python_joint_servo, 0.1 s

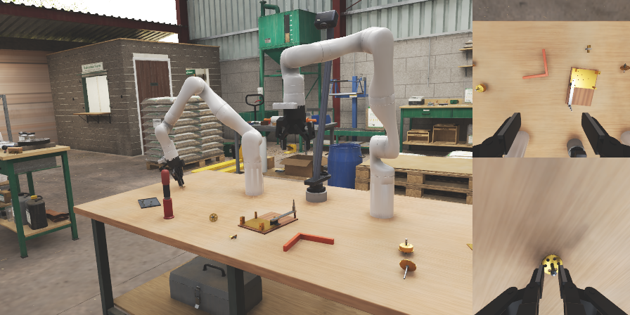R joints -70 46 -2 92 11 54 2, 182 -765 803, -20 15 -97, -86 -51 10, 22. L joints -2 19 -39 84 12 81 143, 435 149 1090, 0 0 -100, 0 -100 0, 85. Camera 1568 829 1297, -75 -63 -18, -64 77 -5
right.servo_j([-1.230, 0.811, -0.032, 1.602, 0.194, 0.950, 0.026])
right.gripper.move(0.022)
left.servo_j([-0.042, 0.328, -0.685, 1.472, 0.208, 1.415, 2.492])
left.gripper.move(0.085)

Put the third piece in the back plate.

right.servo_j([-1.230, 0.810, -0.032, 1.604, 0.194, 0.948, 0.026])
right.gripper.move(0.000)
